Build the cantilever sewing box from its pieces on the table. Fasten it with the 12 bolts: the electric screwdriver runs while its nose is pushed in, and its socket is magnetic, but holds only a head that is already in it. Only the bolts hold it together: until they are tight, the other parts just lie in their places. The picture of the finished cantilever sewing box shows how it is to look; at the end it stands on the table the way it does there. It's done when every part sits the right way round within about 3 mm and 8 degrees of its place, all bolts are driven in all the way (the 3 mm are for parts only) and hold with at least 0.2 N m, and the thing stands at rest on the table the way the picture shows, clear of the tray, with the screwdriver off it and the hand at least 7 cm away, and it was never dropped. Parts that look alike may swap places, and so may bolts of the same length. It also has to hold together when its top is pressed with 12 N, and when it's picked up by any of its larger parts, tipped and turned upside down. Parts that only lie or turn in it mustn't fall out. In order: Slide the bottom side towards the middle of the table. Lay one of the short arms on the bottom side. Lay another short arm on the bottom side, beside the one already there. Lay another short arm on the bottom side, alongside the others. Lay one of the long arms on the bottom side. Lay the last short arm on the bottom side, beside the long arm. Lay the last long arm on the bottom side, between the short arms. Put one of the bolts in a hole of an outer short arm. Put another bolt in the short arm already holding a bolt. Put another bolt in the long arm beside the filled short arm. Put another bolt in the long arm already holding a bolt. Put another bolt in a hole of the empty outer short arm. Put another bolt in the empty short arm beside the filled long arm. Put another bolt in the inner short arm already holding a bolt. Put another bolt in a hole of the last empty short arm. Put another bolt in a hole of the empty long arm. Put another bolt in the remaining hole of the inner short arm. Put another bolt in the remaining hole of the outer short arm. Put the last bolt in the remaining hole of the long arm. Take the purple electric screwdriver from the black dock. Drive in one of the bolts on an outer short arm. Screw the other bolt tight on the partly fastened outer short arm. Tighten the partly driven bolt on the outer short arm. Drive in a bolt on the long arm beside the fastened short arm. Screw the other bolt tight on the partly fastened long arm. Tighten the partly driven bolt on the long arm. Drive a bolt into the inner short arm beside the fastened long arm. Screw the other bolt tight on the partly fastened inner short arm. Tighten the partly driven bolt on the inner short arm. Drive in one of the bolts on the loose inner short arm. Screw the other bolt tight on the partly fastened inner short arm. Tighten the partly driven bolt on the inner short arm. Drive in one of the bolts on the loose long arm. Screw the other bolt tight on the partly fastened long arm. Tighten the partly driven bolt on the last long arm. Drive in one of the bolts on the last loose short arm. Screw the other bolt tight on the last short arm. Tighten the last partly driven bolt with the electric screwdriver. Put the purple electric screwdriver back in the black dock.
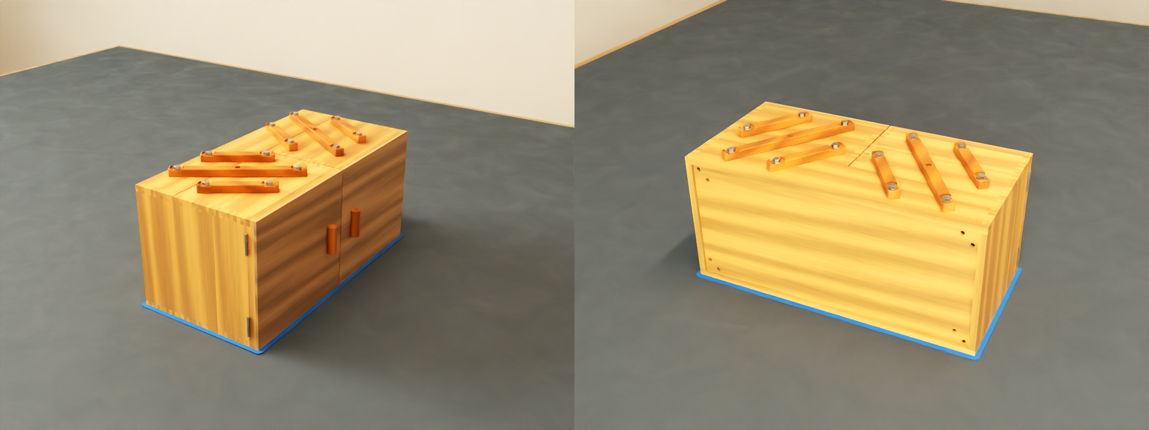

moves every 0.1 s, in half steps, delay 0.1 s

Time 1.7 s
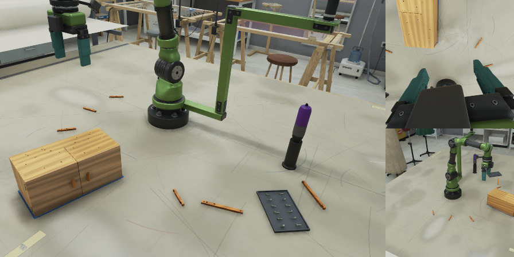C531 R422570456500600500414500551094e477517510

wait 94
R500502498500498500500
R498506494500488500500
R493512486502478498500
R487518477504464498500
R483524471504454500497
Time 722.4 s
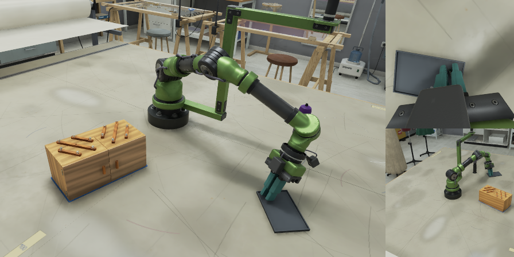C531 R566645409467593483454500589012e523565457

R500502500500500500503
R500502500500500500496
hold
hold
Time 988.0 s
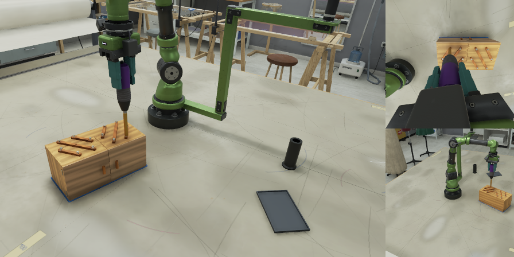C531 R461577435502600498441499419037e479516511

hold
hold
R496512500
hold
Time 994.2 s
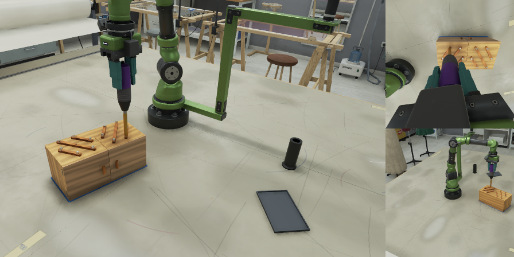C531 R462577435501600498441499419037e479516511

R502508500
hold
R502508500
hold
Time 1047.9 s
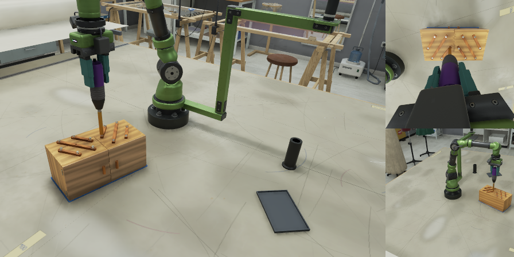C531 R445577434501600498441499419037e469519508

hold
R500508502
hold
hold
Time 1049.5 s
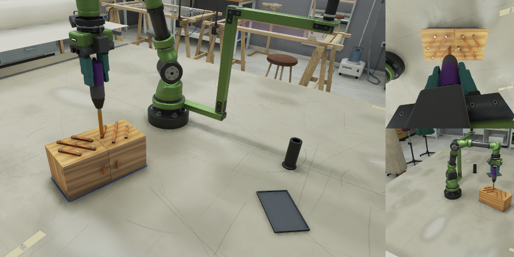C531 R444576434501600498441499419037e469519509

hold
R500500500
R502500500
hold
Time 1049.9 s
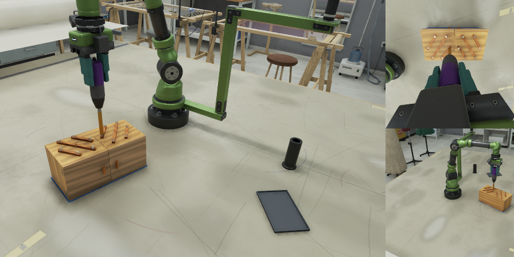C531 R444576434501600498441499419037e469519509

hold
R500502502
R498502502
hold
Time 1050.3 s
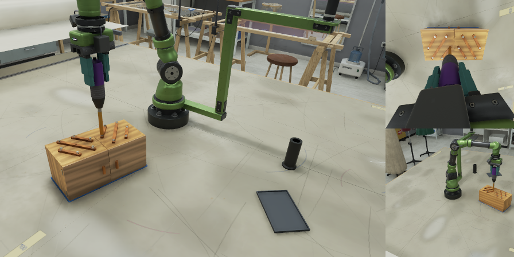C531 R445576434501600498441499419037e469518509

R498502500
R498502498
R500500498
hold
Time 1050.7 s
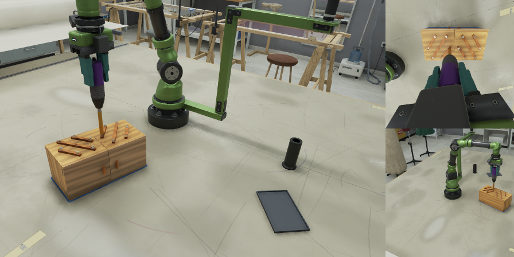C531 R444576434501600498441500419037e468519508

R502502498
R502502500
hold
hold
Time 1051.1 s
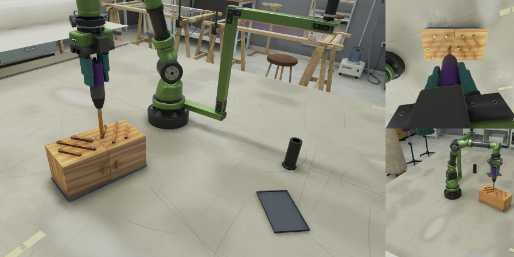C531 R445576434501600498441499419037e468519508

R498502502
hold
hold
R500502500
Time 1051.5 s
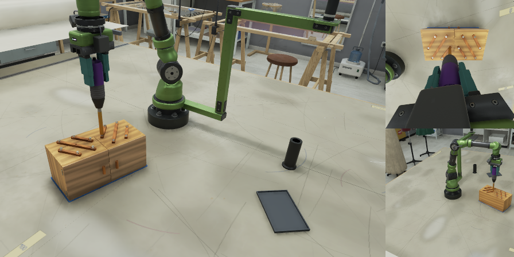C531 R444576434501600498441499419037e469518509

hold
hold
hold
R500504500
R500506500
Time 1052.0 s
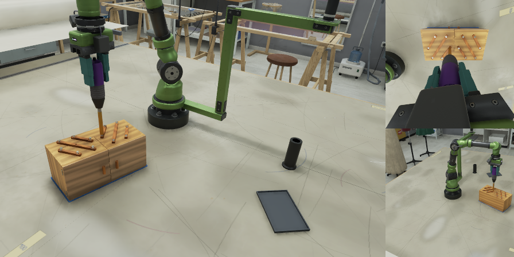C531 R445576434501600498441499419037e469519509

R500508500
R500508498
R500508498
R500508500
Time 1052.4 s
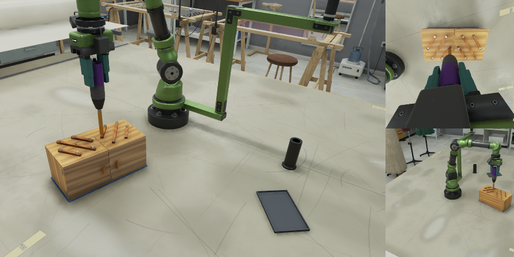C531 R445577434501600498441499419037e469519508

R500508500
R500508500
hold
hold
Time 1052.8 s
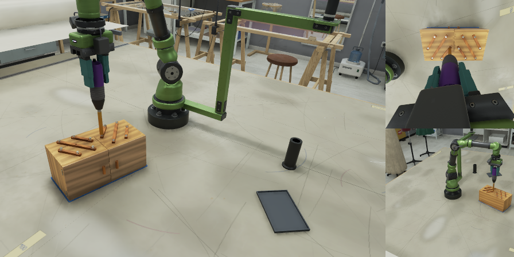C531 R444577434501600498441499419037e468519508

hold
hold
R500506500
R500502500
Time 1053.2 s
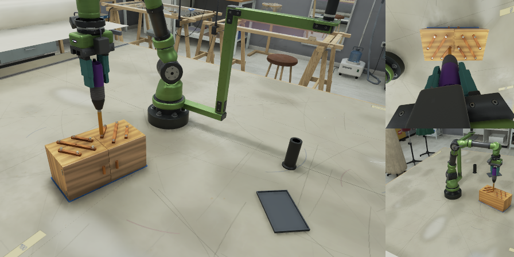C531 R444577434501600498441499419037e468519508

R500500500
R502500500
R502500500
hold
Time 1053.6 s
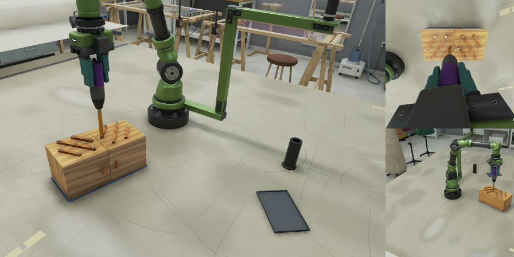C531 R444576434501600498441499419037e468519508

hold
hold
hold
hold
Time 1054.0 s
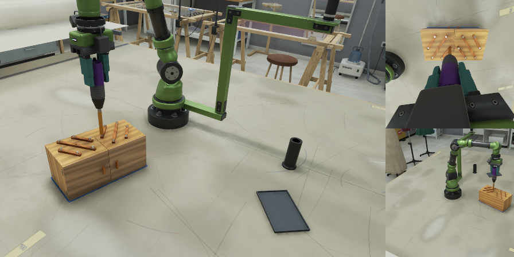C531 R445576434501600498441499419037e469519508

hold
hold
R500502500
R500498500
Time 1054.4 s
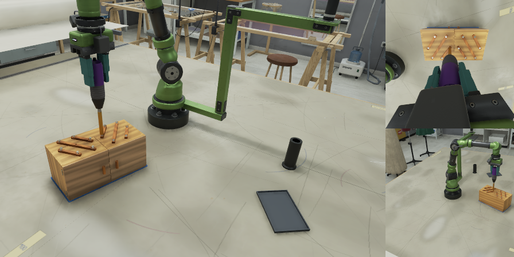C531 R445576434501600498441499419037e469519508

R498496500
R498494500
R500490500
R502486500
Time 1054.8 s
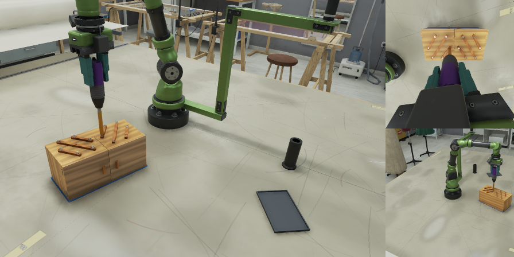C531 R444576434502600498441500419037e468519508

R504486498
R508488496
R510492495
R510494495
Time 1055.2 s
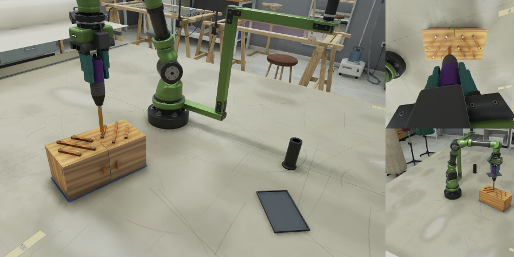C531 R445573434501600498441500419037e469519508

R506494496
hold
hold
hold
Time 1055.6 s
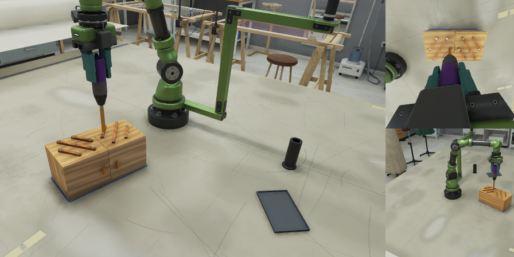C531 R447573433501600498441499419037e469519508

hold
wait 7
R500498502
R503500512
R503502520
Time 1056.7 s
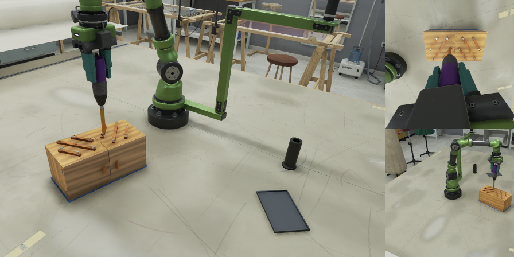C531 R447573433501600498441499419037e469519508

R503504516
R500506506
hold
R498502500
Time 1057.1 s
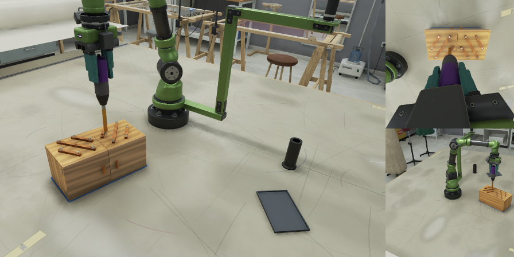C531 R447574436501600498441499419037e472518510

R498502500
R498502502
R500502502
R500500500
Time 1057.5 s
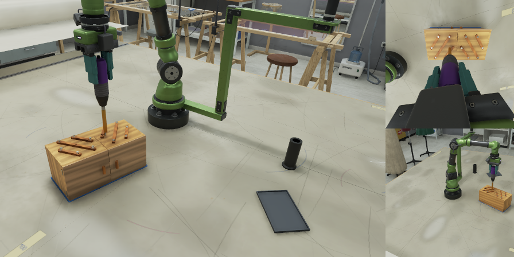C531 R447575436501600498441499419037e472518510

R500500500
R500500500500496498500e490502503
R500500500500484498500
R500500500500470500500
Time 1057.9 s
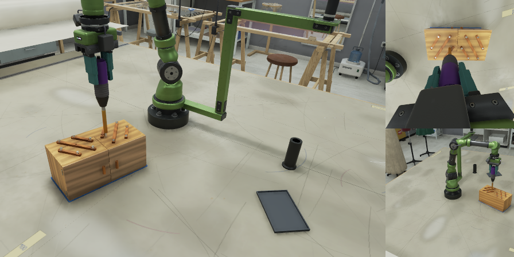C531 R447575436502600498443500418037e471518510

R502500500500462500500
R500500502500462500500
R500500502500462500500
R500500502500462500500
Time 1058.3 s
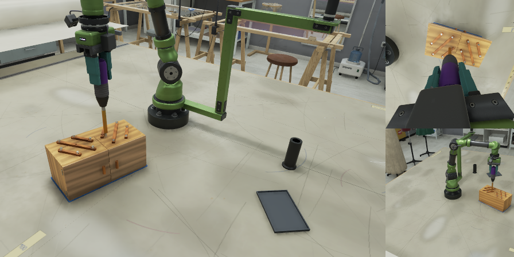C531 R447575436502600499467499406037e470518510

R500502500500460500500
R500502500500462500500
R500502500500470500500
R498502500500482500500
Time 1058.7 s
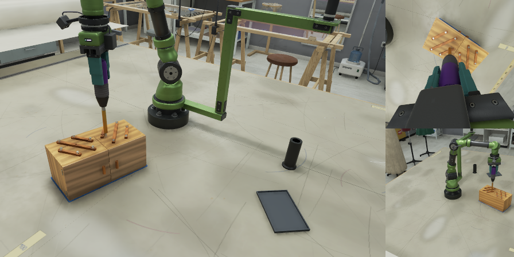C531 R447576436502600499494499400037e470518510

R498502500500504500500
R500500500500526500500
R500502500500538500500
R500502498500540500500
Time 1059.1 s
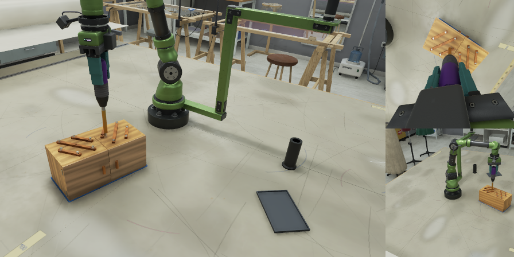C531 R447575436502600499487499401037e470518510

R500502498500540500500
R502500498500540500500
R500500496500540500500
R498500494500538500500
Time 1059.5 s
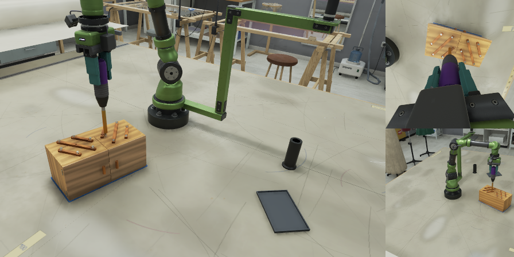C531 R447575436502600499459500409037e471518510

R494502492500536500500
R490502493498530500500
R492502492498512500500
R494500494498496502500
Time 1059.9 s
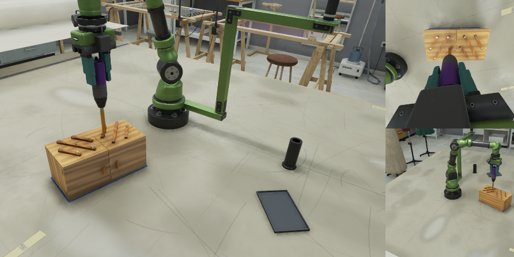C531 R446576435503600499438501421037e469518509

R494500496
hold
hold
hold
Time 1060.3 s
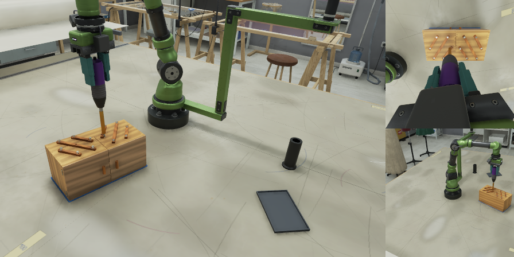C531 R445576434503600499441501420037e468519508

hold
hold
R500500500
R502500502
